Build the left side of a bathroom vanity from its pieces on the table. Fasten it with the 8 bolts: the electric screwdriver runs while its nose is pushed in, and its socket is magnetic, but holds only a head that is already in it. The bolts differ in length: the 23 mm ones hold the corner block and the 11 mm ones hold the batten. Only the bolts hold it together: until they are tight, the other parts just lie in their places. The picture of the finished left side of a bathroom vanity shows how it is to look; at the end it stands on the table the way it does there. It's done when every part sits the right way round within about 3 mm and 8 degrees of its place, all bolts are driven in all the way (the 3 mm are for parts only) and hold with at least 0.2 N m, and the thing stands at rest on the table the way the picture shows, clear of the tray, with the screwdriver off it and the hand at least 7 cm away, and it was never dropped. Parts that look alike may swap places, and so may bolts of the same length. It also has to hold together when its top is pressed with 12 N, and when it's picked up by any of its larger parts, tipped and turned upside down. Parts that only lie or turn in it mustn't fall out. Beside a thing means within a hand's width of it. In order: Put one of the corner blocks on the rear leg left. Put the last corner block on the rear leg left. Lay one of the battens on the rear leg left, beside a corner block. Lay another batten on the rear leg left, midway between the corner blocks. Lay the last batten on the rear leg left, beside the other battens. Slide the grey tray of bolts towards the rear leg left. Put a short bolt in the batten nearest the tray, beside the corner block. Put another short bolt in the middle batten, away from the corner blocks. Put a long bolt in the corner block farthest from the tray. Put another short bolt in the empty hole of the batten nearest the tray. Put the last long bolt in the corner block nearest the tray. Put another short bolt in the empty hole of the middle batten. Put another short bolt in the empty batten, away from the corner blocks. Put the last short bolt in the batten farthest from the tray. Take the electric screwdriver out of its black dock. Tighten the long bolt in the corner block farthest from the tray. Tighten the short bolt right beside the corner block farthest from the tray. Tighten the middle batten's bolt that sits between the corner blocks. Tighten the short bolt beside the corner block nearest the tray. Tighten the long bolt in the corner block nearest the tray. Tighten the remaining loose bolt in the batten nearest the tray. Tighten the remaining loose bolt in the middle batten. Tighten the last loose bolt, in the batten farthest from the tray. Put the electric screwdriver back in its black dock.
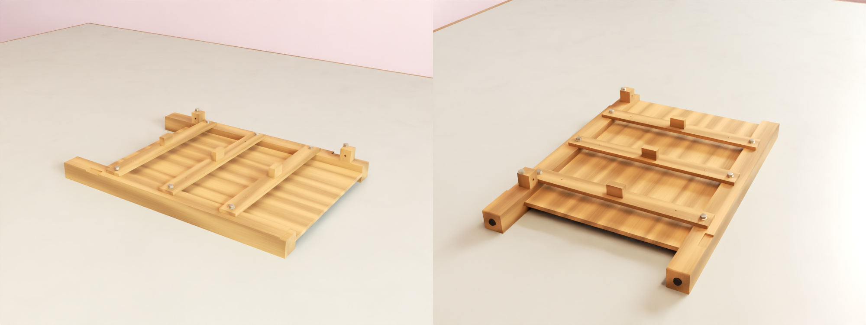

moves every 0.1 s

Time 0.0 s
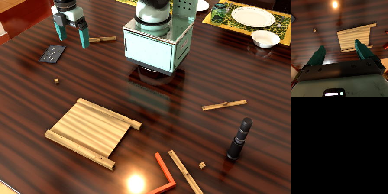C545 R434627447500600500587500450094e484520491

hold
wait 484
R499502501500500500460
R496506503500500500460
R491513507501501499460
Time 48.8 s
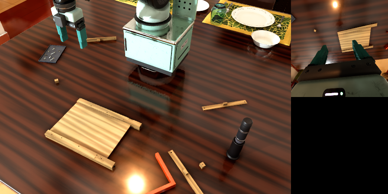C545 R433629448500600500587500450071e483521490

R484522512504504498460
R479529515507507496460
R476533517510509494473
R476534517511511492500
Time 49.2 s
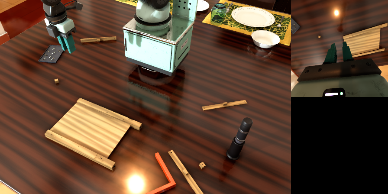C545 R424641454508599511581500441023e472526483

R474535519512512491500
R475534518511512491500
R475534518511512491500
R476534517510511490500
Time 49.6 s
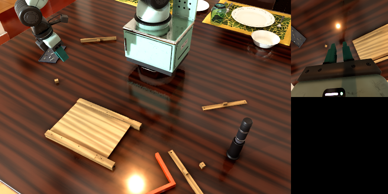C545 R413656462524594524569500428023e454541473

R475536517510512489500
R475536517509512489500
R475536517509512489500
R476536517508512489500
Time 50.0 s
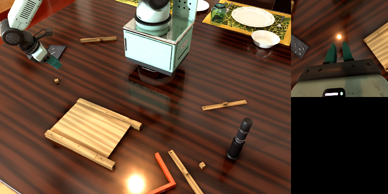C545 R403671469544584530556500417023e436563470

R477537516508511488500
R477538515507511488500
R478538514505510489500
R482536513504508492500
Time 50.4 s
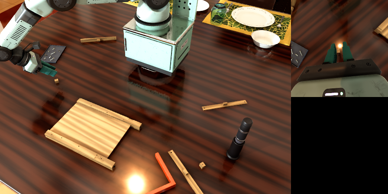C545 R394686475562573529542500409023e423593474

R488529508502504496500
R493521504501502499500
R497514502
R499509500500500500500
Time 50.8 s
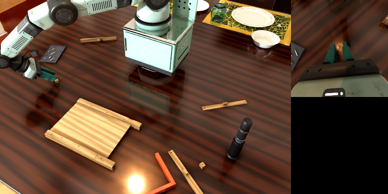C545 R391694477565571529540501408023e420609478

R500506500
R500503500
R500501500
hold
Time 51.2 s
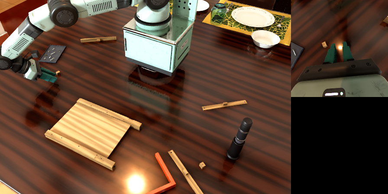C545 R391696477565570529540501408023e420611478

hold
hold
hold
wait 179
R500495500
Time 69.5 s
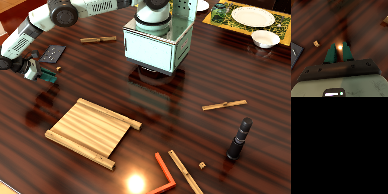C545 R391696477565570529540501408023e420611478

R500488501500498499500
R499481506501494498500
R499479512502490497500
R498482520503486495500
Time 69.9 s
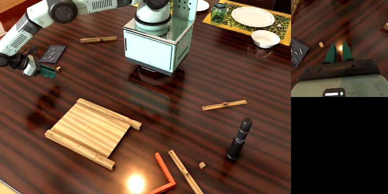C545 R391689480564569535547501412023e420606477

R498488527503484494500
R497495532504483494500
R497500533504482495500
R497507528504484496500
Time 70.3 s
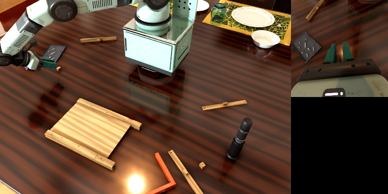C545 R390686492559561553567500425023e421604476

R498511524505485496500
R499515517504488497500
R499517510502492499500
R499514504501496499500
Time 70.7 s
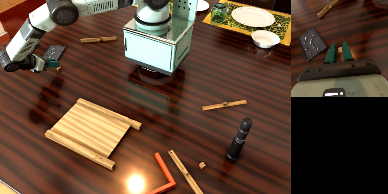C545 R389692500551556565578500438023e422608474

R500510501
R500506500
R500504500
hold
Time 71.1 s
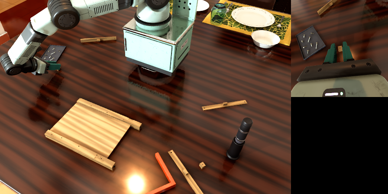C545 R389695500551555566579500439023e422612474

hold
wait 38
R500501500
R500503500
R499505500
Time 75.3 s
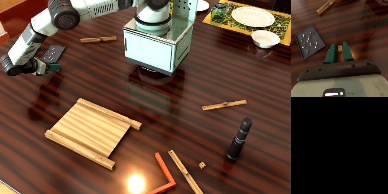C545 R389696500551556566579500439023e422612474

R499507500
R500507500
R500505500
R500504500
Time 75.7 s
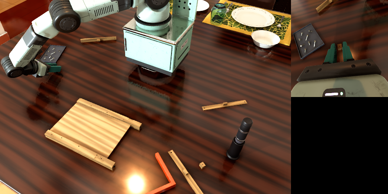C545 R389698500551556566579500439023e422615475

R500503500
R500502500500500500485
hold
hold
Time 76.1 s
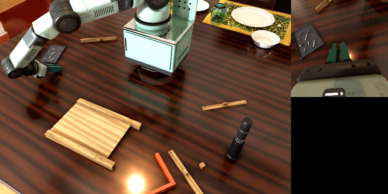C545 R389699500551556566579500439013e422616475

hold
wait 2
R500500500500500501504
hold
R500500500500500500500
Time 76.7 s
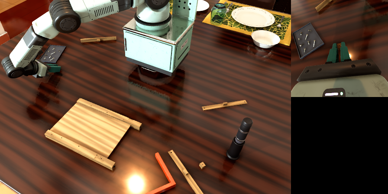C545 R389699500550556566579501439013e422615475

hold
hold
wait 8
R500498500
R500492499
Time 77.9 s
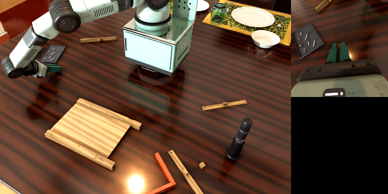C545 R389699500551556566579500439013e422616475

R501484496499500501500
R503477487497499502500
R505474475494499504500
R506479465490498507500
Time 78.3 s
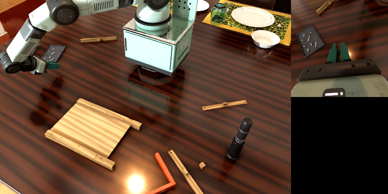C545 R390691494548560564580500440013e423603471

R507486460487498510500
R507492459485497511500
R507496461484497511500
R508497461483497511500
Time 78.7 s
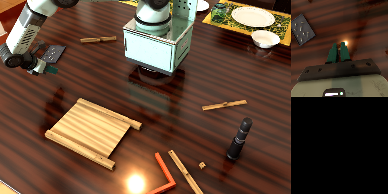C545 R393687480537576553582500443013e429584466

R508498462484497510500
R508498461484497510500
R508498462484497510500
R508498463484497510500
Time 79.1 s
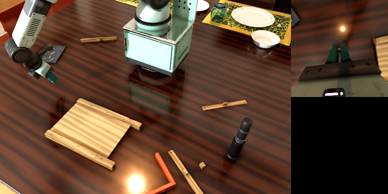C545 R396686464522591535584500446013e435571465

R508498462483497510500
R508498461483497510500
R507498461483497510500
R507499461483497509500
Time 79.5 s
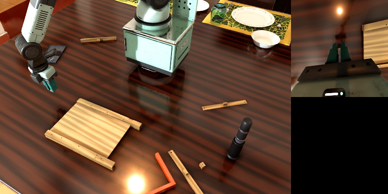C545 R400685446505599510587500450013e439562466

R506499462483497509500
R507499462483497509500
R507499462483497509500
R507499461482497509500
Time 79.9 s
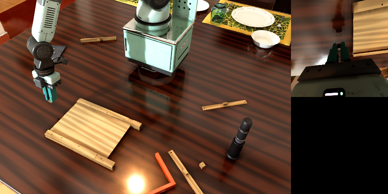C545 R403685429492599485589500455013e440559468

R507499462482497508500
R507500461482497508500
R507502461483497508500
R508506459485497507500
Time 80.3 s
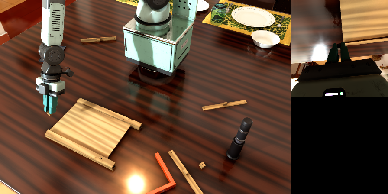C545 R405685415483592464591500458013e437561471

R507510460487498505500
R506514469491499503500
R504516481495499502500
R502514491
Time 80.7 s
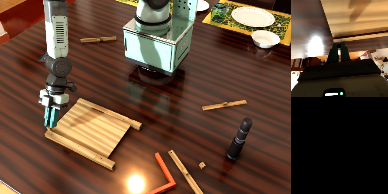C545 R408690400478583449592500460013e433570468

R501510497
R500506500
hold
R500502500
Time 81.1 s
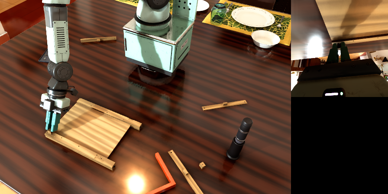C545 R408693399478583449592500461013e433573467

hold
R500500500
hold
hold
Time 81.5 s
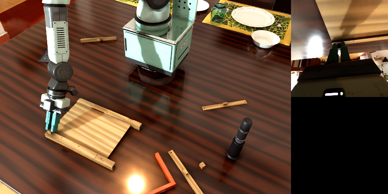C545 R408693399478583449592500460013e433573467

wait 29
R500501500
R500502500501500500500
R500502500
R499502500
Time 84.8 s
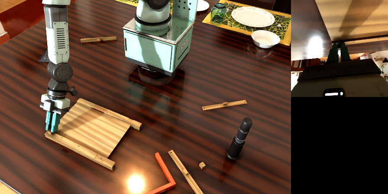C545 R408694399478583449592500460013e433573466

R499503501
R500503500
hold
R500502500
hold
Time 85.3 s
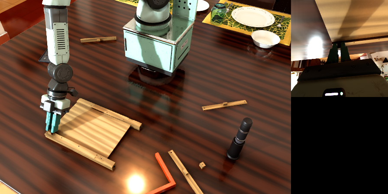C545 R408694399478583449592500460013e433574466

hold
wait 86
R500501500501500500514
R500501500501500500507
hold
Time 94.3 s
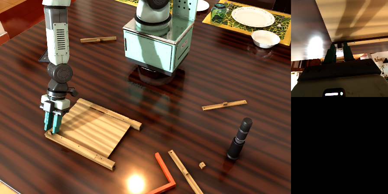C545 R408695399478584450592500460024e433574466

hold
hold
hold
R500497500
R500491500
